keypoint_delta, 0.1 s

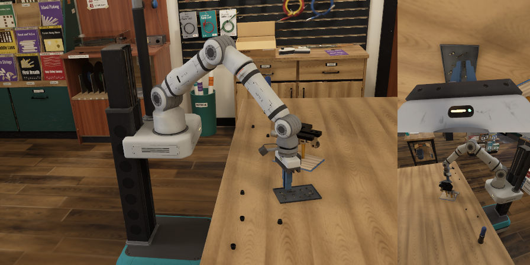R 262 721 1230, 0 100 -1, -21 1 98, 11. Base. Camera 758, -3 38 93, 100 7 0

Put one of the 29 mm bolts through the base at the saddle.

R500505500 B500500500
